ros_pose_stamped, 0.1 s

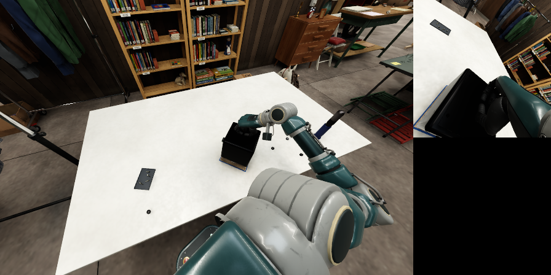R 320 -460 189, 6 -10 -99, 93 37 2, 0, tips 18 35 106, 19 54 108, 7 44 68, -10 41 60, -21 40 55. Base. Head -40 52. Camera 108 -54 714, 47 -39 -79, -64 -77 0
pose: {position: {x: 0.3204, y: -0.4603, z: 0.1894}, orientation: {x: 0.561, y: 0.826, z: -0.024, w: 0.055}}
gripper: {position: 0.0000}
thumb: {thumb_x: 0.0176, thumb_y: 0.0346, thumb_z: 0.1061}
index: {index_x: 0.0194, index_y: 0.0538, index_z: 0.1077}
middle: {middle_x: 0.0066, middle_y: 0.0435, middle_z: 0.0675}
ring: {ring_x: -0.0096, ring_y: 0.0413, ring_z: 0.0601}
little: {little_x: -0.0212, little_y: 0.0405, little_z: 0.0550}
base: {forward: 0.0000, left: 0.0000, turn_left: 0.000}
head: {pan: -0.696, tilt: 0.909}

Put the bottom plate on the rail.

pose: {position: {x: 0.3215, y: -0.4583, z: 0.1874}, orientation: {x: 0.562, y: 0.825, z: -0.004, w: 0.050}}
thumb: {thumb_x: 0.0176, thumb_y: 0.0360, thumb_z: 0.1052}
index: {index_x: 0.0193, index_y: 0.0518, index_z: 0.1067}
middle: {middle_x: 0.0066, middle_y: 0.0435, middle_z: 0.0674}
ring: {ring_x: -0.0097, ring_y: 0.0415, ring_z: 0.0598}
little: {little_x: -0.0205, little_y: 0.0402, little_z: 0.0552}
base: {forward: 0.0000, left: 0.0001, turn_left: 0.000}
head: {pan: -0.693, tilt: 0.909}
